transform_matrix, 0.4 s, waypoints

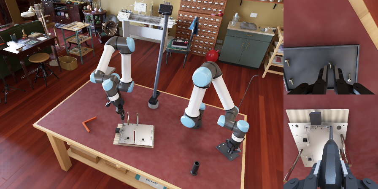R 415 -112 210, -11 32 -94, -94 -34 0, 32. L 264 747 34, 0 0 -100, 60 80 0, 10. Camera 1371 488 1252, -72 -33 -61, -42 91 2
right matrix: 0.317 -0.942 -0.111 0.415 -0.885 -0.335 0.323 -0.112 -0.341 -0.004 -0.940 0.210; gripper: 0.032
left matrix: -0.800 0.600 0.003 0.264 0.600 0.800 0.003 0.747 0.000 0.004 -1.000 0.034; gripper: 0.010

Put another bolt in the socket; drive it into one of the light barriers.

right matrix: 0.317 -0.942 -0.108 0.415 -0.885 -0.335 0.323 -0.112 -0.340 -0.006 -0.940 0.205; gripper: 0.022
left matrix: -0.800 0.600 0.001 0.264 0.600 0.800 0.002 0.748 0.000 0.003 -1.000 0.040; gripper: 0.011
